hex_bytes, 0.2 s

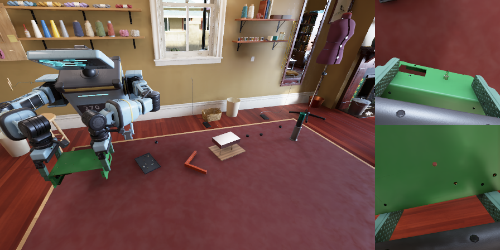R -577 531 535, -5 100 -1, 23 0 -97, 110. L -358 530 588, 5 100 2, 23 1 -97, 110. Base. Camera 688, 0 51 86, 100 0 0

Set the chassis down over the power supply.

8008008008008008000008008008008008008000008008BC800
